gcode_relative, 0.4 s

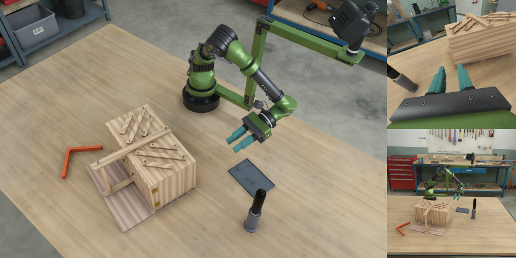R 231 316 918, 87 -33 -36, -35 -94 0, 30. Camera 813 622 1745, -50 -41 -76, -63 77 0

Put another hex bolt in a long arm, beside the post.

G91 G1 X-54.7 Y29.0 Z-58.4 A1.5 B4.4 C1.3 S30.0
